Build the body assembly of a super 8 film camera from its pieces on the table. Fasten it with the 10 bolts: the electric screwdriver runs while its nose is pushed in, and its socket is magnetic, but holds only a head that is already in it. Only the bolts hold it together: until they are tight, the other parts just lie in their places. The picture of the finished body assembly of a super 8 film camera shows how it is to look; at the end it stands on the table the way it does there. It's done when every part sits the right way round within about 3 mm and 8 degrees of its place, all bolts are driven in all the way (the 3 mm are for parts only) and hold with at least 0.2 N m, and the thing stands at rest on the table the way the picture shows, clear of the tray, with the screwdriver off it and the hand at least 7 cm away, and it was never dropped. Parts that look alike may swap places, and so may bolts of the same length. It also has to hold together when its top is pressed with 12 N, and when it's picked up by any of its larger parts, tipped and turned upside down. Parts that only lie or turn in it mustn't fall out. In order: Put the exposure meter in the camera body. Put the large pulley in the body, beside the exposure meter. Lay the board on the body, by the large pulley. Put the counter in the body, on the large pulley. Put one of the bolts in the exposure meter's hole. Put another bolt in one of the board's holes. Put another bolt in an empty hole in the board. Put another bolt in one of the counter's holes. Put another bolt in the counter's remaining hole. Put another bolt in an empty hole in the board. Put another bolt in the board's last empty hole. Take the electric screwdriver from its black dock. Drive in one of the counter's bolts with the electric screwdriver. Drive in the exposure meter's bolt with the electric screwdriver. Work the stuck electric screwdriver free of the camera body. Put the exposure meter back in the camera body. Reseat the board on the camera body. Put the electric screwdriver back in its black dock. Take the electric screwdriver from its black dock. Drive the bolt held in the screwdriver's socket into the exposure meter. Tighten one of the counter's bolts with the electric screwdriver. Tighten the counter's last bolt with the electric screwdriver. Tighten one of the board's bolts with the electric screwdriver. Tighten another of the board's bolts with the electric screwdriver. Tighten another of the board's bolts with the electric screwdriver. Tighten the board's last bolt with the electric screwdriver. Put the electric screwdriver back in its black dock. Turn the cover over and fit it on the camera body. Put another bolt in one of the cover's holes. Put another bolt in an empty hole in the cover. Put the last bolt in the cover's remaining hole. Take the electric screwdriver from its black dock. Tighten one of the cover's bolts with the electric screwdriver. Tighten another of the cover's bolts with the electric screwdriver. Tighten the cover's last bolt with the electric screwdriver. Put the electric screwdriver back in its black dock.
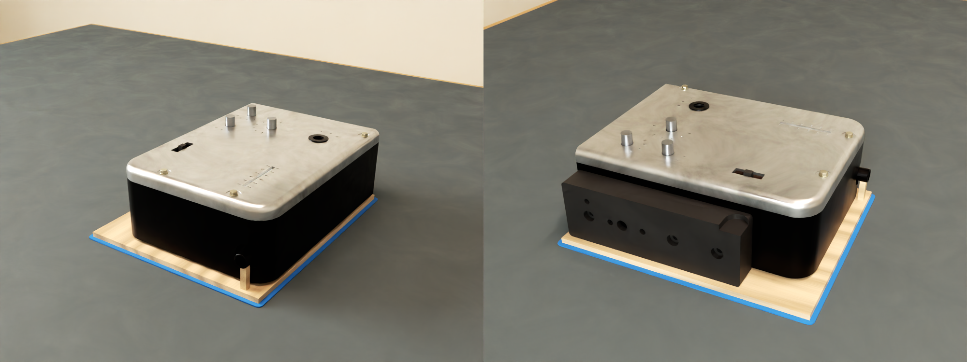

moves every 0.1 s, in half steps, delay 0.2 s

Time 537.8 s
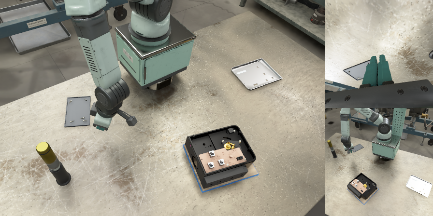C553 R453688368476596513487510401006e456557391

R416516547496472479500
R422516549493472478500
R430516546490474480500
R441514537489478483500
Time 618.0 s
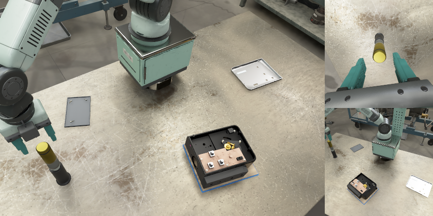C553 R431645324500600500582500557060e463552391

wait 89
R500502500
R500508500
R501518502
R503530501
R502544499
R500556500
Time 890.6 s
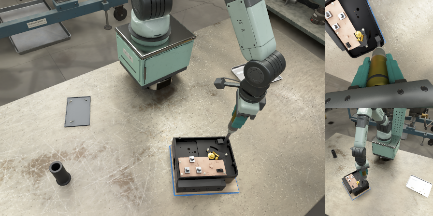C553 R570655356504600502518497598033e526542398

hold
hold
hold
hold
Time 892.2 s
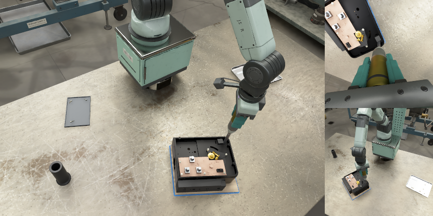C553 R570655356504600502518497598033e526542398

hold
hold
hold
hold
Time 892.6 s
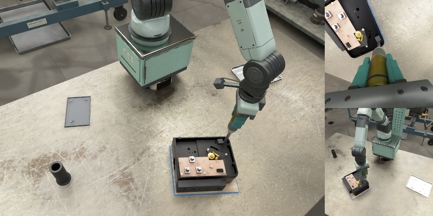C553 R570655356504600502518497598033e526542398

hold
hold
hold
hold
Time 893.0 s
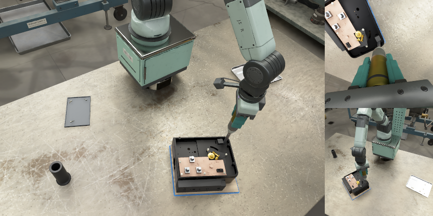C553 R570655356504600502518497598033e526542398

hold
hold
hold
hold
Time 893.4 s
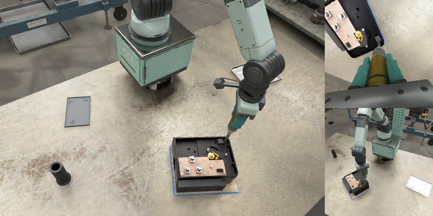C553 R570655356504600502518497598033e526542398

hold
hold
hold
hold
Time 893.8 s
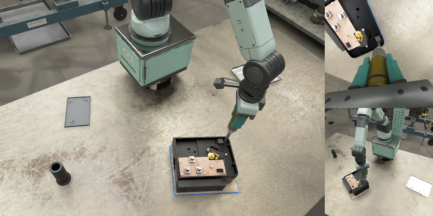C553 R570655356504600502518497598033e526542398

hold
R500500500498500501527
hold
hold
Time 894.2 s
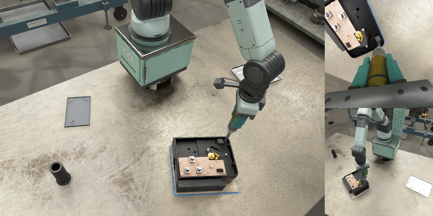C553 R570655356504600502518497598033e526542398

hold
R500500500
hold
hold
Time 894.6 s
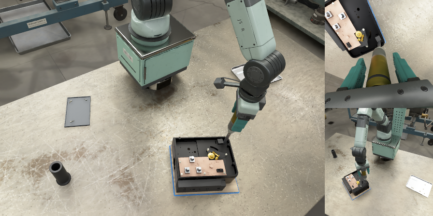C553 R570655356504600502518498598060e526542398

hold
hold
hold
hold
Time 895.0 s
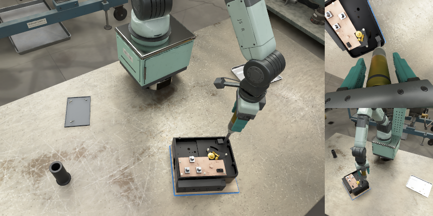C553 R570655356504600502518498598060e526542398

hold
hold
hold
hold
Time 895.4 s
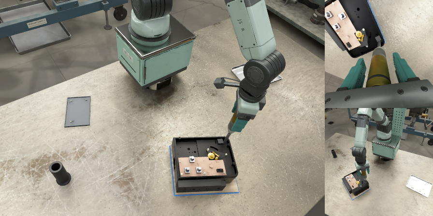C553 R570655356504600502518498598060e526542398

hold
hold
hold
R500496500
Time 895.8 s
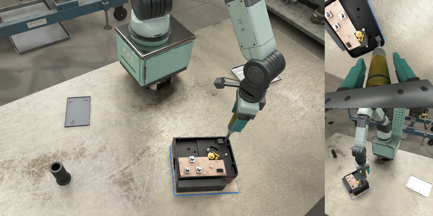C553 R570655356504600502518498598060e526542398

R500490500
R499472498
R497450499
R499434498501500502500
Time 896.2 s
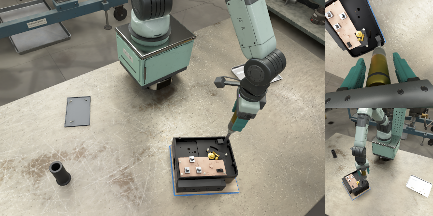C553 R570654356504600502518498598060e526541399

R498424497
R496422498499498510500
R498420501499496522492
R504430502501494539500
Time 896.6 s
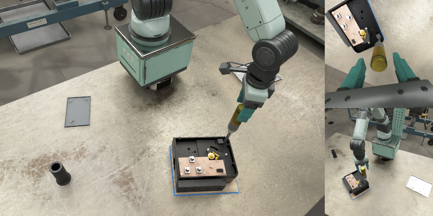C553 R569639355503600502518498598060e523537404

R507444503500490557484
R509462504500488568500
R510472505500488568492
R511482507502488567500
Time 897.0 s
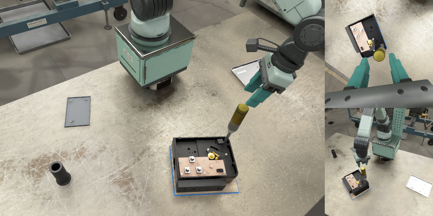C553 R570625356471596501512503599044e530537407

R513488506501486566500
R515496505500486561500
R515502505500488557500
R513510506500488554500
